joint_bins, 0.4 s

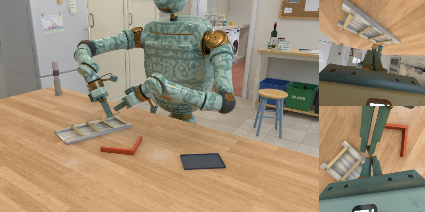R joints 94 23 -93 79 126 -79 122, 547 -28 855, -11 41 -91, 75 63 19, 8. L joints 52 29 -48 106 90 -67 -7, 521 -1 884, 21 -80 -56, 97 25 1, 6. Torso joints 247. Base. Camera 1318 786 1286, -77 -55 -33, -59 81 1

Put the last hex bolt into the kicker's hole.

128 128 128 128 128 128 128 1 124 127 132 127 128 126 125 0 128 128 128 128
